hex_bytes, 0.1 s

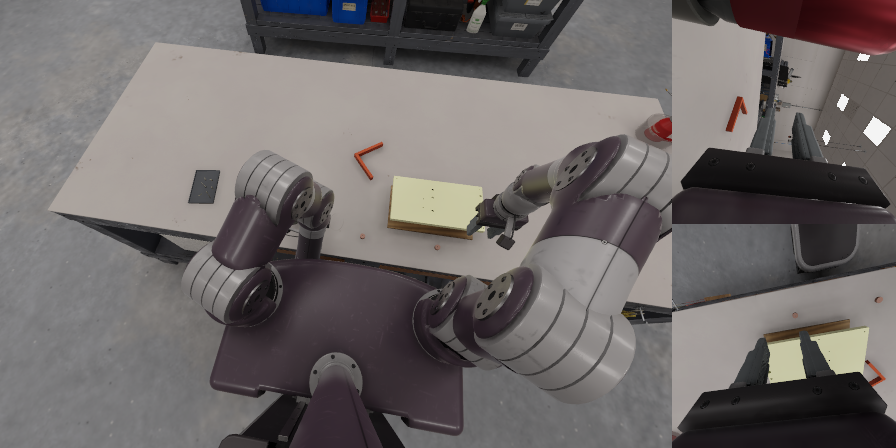R 387 679 274, 0 100 -2, -99 0 16, 44. L -49 776 446, 15 -1 99, 0 -100 -1, 26. Base. Camera 931, 0 92 40, 100 0 0

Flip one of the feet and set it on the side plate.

80080080080080080088F800800800800800800B8A815885800
